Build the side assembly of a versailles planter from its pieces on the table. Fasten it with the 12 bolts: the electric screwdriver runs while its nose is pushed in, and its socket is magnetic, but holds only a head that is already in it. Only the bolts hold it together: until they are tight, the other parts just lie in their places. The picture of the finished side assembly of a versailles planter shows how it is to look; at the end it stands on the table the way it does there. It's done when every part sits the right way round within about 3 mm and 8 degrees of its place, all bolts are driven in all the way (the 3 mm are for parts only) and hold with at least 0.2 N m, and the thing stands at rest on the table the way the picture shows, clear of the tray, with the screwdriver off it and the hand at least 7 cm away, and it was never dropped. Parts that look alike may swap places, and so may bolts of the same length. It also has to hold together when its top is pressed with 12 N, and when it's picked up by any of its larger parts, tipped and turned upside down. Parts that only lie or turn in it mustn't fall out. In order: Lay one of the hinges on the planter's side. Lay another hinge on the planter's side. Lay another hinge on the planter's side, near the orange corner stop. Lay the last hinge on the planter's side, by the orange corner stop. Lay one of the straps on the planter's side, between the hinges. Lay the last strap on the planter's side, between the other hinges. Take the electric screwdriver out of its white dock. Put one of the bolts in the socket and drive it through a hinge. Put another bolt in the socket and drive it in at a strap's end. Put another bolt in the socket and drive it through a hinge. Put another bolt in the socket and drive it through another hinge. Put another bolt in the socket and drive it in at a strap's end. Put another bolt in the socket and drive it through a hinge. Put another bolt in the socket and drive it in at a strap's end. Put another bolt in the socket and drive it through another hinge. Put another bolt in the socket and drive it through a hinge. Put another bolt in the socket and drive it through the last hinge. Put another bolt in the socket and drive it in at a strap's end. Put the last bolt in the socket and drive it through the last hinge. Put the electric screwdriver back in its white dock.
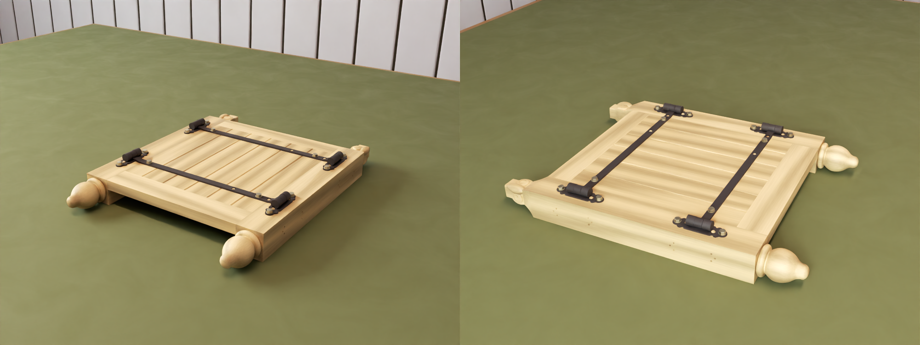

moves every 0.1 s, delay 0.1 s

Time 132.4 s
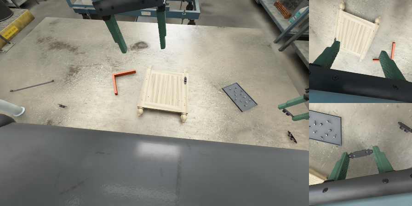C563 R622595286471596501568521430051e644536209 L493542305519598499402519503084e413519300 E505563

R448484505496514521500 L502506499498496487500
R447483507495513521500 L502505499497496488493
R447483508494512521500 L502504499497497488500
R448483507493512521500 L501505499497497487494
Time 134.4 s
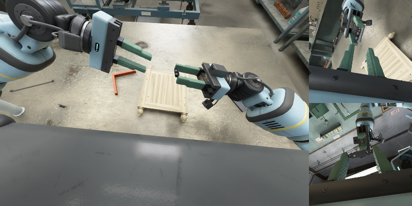C563 R513556301403476508499474403051e623580243 L495551301591542492458586471027e380558279 E505563

R482494502495499509500 L500501500498499495500
R490497501497499505500 L501500499499500497500
hold
hold
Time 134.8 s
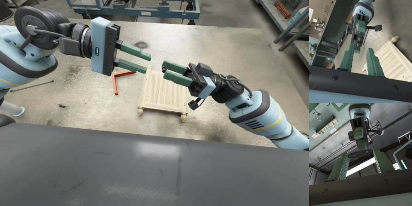C563 R505554301406466508504467406051e614588247 L495551301593535491464588469027e379561277 E505563

R500500500
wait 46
L502501500
L506502500
L512503500
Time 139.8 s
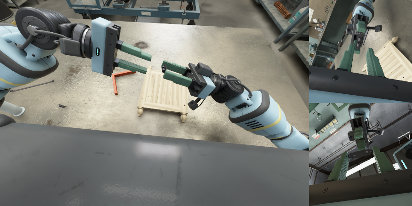C563 R505554301406466508504468405051e614588247 L495551301593535491464588469027e379561277 E505563

L517504499500501499500
L518505498e512502509
L515505498500501500500
L510504499
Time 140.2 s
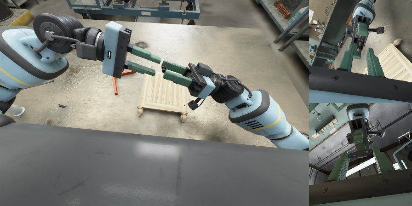C563 R505554301406466508504467406051e614588247 L502553301594534490465588469027e384563281 E505563

L507503499
L504502499
L502501499
hold
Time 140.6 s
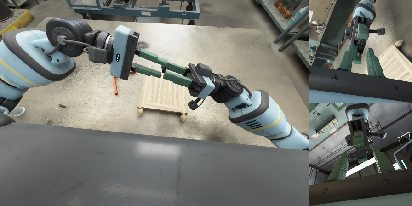C563 R505554301406466508504467406051e614589247 L505555300593534490464588470027e386564282 E505563

hold
L500500500500500500497
hold
L500500500500500500497
L500500500500500500497
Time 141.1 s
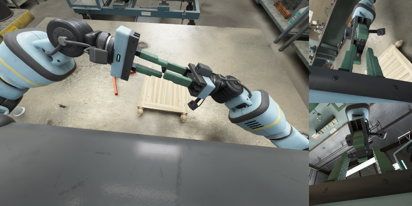C563 R505554301406466508504467405051e614588247 L506555300593534490464588470024e386564282 E505563

L500500500500500500497
L500500500500500500497
L500500500500500500497
L500500500500500500497
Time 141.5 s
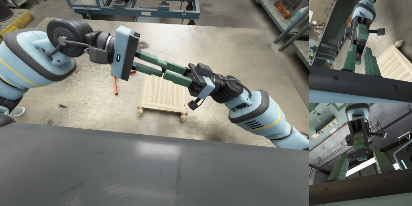C563 R505554301406466508504468405051e614588247 L506555300593534490464588470018e386564282 E505563

L500500500500500500497
L500500500500500500497
L500500500500500500497
L500500500500500500497
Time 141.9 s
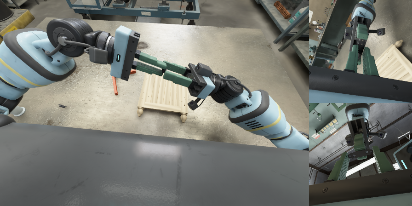C563 R505554301406466508504467405051e614588247 L506555300593534490464588470012e386564282 E505563

hold
L500500500500500500497
hold
hold
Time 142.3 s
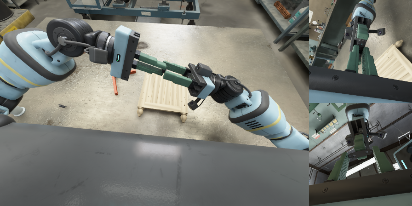C563 R505554301406466508504467405051e614588247 L506555300593534490464588470009e386564282 E505563

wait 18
R500500500500500501515
hold
R500500500500500500500
hold
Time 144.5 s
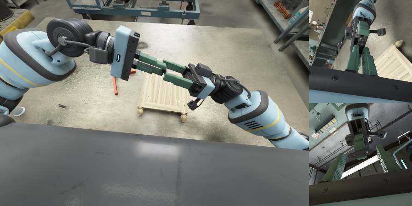C563 R505554301407465508504468406066e613589247 L506555300593534490464588470009e386564282 E505563

hold
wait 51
R503501500
R507503499
R513505498 L501501500
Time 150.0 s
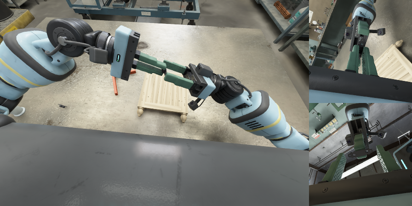C563 R506554301407465508504468405066e614589246 L506555300593534490464588470009e386564282 E505563

R519507497 L502502501500500501500
R526509497500500497500 L504506501502500504500
R531511498499500493500 L507511501504501508500
R535512495499500488500 L513521502505502514500
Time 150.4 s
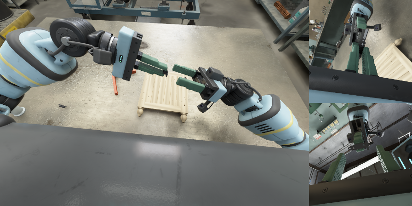C563 R516558300405469509502467406066e619587241 L507557301592538491461587472009e387563283 E505563

R538513492499500483500 L519531503507503520500
R541514491498500478500 L523537503509505525500
R544516491497499474500 L524539503510506528500
R545516492497499472500 L524540504510506529500
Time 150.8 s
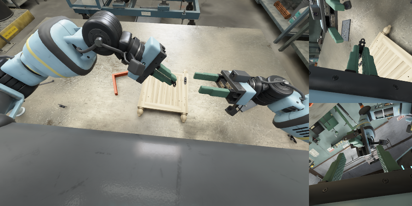C563 R533564297400497509493465406066e634570232 L516571302574566491433573484009e399558293 E505563

R545515494498500472500 L525541505509507529500
R546515493498500472500 L525540506508507529500e565478517
R548515491497500472500 L524539507507508529500
R549515489497500472500 L522538506506508527500
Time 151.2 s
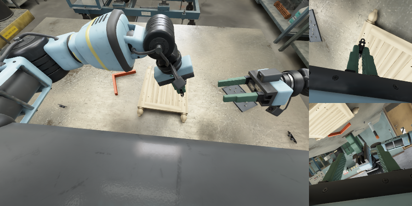C563 R553570294408539508478468408066e642550223 L527589304537593495407538500009e426549303 E505563

R548514489497500473500 L520536504505507525500
R548514489497500473500 L514530503504506520500
R549513489498499472500 L509522503503504514500
R549512490498499472500 L504515503501502508500
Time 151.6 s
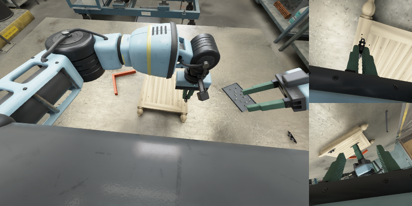C563 R575577289432573506466476409066e644540215 L534603306503600499401503512009e453545302 E505563

R550511491497499472500 L501508501500501503500
R552510491497500472500 L500504500
R551510489498500472500
R547509490498499475500
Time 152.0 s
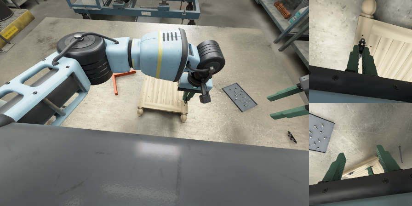C563 R598582284468595503458489410066e644536211 L535606307498600499401498513009e459546300 E505563

R540508493498499479500
R529506496498499484500 L500500500
R518504497498499489500
R508502499499499494500
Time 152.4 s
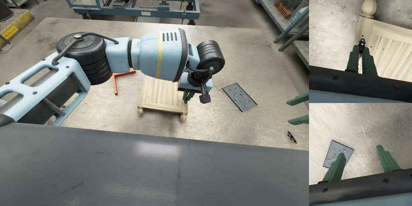C563 R614584282496600500457499410066e644535209 L535606307498600499401498513009e459546300 E505563

R502501500
hold
R500500500500500500500
hold
hold
R499500500
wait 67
L500502500
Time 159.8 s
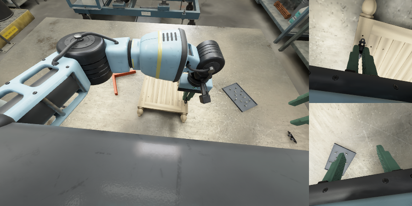C563 R615585281500600500457500410066e644535210 L535606307498600499401498513009e459546300 E505563

L499505499
L500507499500501499500
L501509499
L500508498
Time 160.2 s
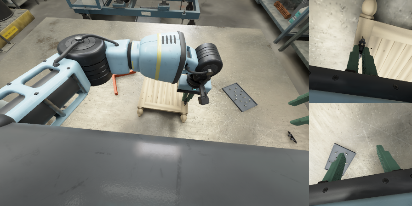C563 R615585281500600500457500410066e644535210 L535609307499600499401499514009e459547300 E505563

L500505499
L500503500
L500503499
hold
hold
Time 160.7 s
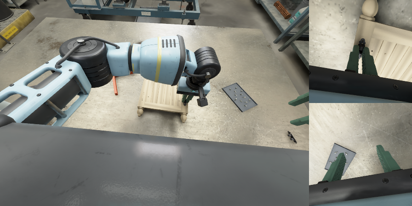C563 R615585281500600500457500410066e645535210 L535611306499600500401499514009e459549300 E505563

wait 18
L500502498
hold
hold
hold
hold
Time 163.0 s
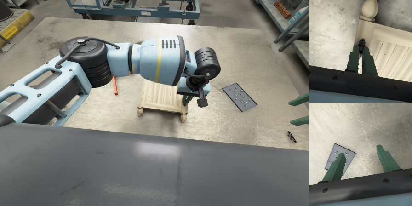C563 R615585281500600500457500410066e645535210 L535611306499600500401499514009e459549300 E505563

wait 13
L500501499500501500511
hold
L500500499500500500500
hold
